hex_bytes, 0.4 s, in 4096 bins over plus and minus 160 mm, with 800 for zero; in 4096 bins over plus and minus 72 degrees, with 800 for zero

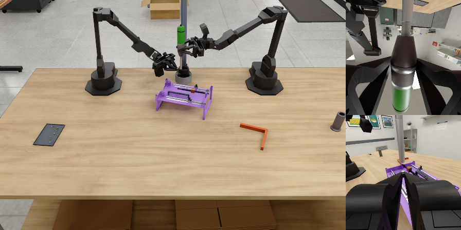R 10 789 1362, 71 15 -68, -69 1 -72, 2. L 27 655 1337, -97 -4 -23, 23 0 -97, 36. Camera 956, -1 63 78, 100 1 0

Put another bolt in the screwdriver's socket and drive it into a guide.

82B80091C8088047F6FFF8008008008008008009AD
